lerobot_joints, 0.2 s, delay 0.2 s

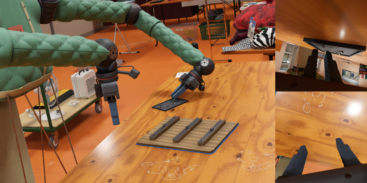R joints 95 54 -112 126 -99 74 43, 600 -211 202, 0 -1 -100, 50 -87 1, 60. L joints 58 67 -92 86 129 -93 49, 551 488 28, -65 -56 -51, 65 -76 -1, 15. Torso joints 752. Camera 1191 -1274 635, -41 87 -29, 91 38 -15
{"right_j1.pos": 94.9, "right_j2.pos": 53.9, "right_j3.pos": -111.7, "right_j4.pos": 126.5, "right_j5.pos": -99.1, "right_j6.pos": 74.1, "right_j7.pos": 43.3, "right_grip.pos": 54, "left_j1.pos": 58.2, "left_j2.pos": 67.1, "left_j3.pos": -92.0, "left_j4.pos": 85.5, "left_j5.pos": 128.6, "left_j6.pos": -93.1, "left_j7.pos": 49.0, "left_grip.pos": 14, "t1.pos": 751.6}

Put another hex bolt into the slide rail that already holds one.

{"right_j1.pos": 94.9, "right_j2.pos": 53.9, "right_j3.pos": -111.7, "right_j4.pos": 126.5, "right_j5.pos": -99.1, "right_j6.pos": 74.1, "right_j7.pos": 43.3, "right_grip.pos": 54, "left_j1.pos": 57.7, "left_j2.pos": 66.6, "left_j3.pos": -92.0, "left_j4.pos": 84.8, "left_j5.pos": 128.4, "left_j6.pos": -92.9, "left_j7.pos": 48.5, "left_grip.pos": 14, "t1.pos": 751.6}
